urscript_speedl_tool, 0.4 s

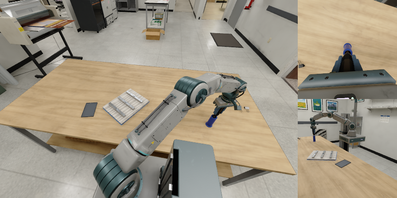R 450 626 471, 0 100 -2, -99 -1 -17, 29. Base. Head -80 47. Camera 784, 0 73 68, 100 0 0

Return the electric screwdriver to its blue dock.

speedl(in_tool([0.002, 0.000, 0.014, 0.00, 0.00, 0.00]), a=5)
rq_move(210)
set_base([0.000, 0.000, 0.000])
set_head([0.00, 0.00])
